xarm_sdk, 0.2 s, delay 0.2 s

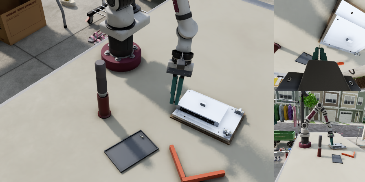R 351 -123 71, 15 -35 -92, 93 38 1, 6. Camera 716 -785 821, -45 57 -69, 77 63 1
arm.set_servo_cartesian([351.5, -123.4, 71.2, 179.6, 22.6, 112.1])
arm.set_gripper_position(59)

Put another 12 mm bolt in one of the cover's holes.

arm.set_servo_cartesian([371.6, -83.8, 78.2, 177.3, 45.7, 108.7])
arm.set_gripper_position(1)
